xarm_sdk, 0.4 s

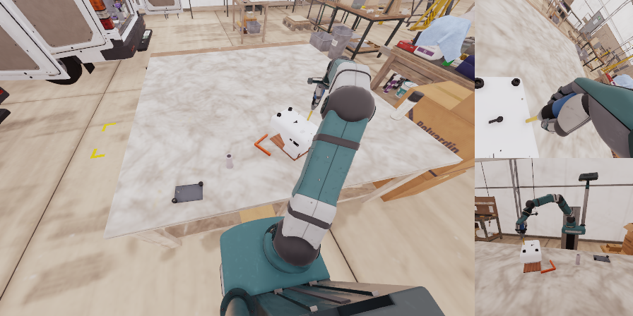R 655 -361 313, -8 -2 -100, 88 -47 -6, 28, tips 15 25 124, 24 68 125, 6 68 125. Base. Camera 12 161 800, 59 -10 -80, -17 -99 0
arm.set_servo_cartesian([654.7, -361.3, 312.9, -176.5, 2.9, 62.1])
arm.set_gripper_position(244)
arm.move_thumb(15.0, 25.3, 124.2)
arm.move_index(23.6, 67.8, 125.0)
arm.move_middle(6.2, 67.8, 125.4)
base.move(0.0, 0.0, 0.0)

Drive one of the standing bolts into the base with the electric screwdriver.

arm.set_servo_cartesian([654.6, -360.9, 307.7, -176.1, 2.8, 62.1])
arm.set_gripper_position(114)
arm.move_thumb(18.3, 54.9, 113.3)
arm.move_index(21.5, 53.2, 120.5)
arm.move_middle(6.0, 54.8, 121.2)
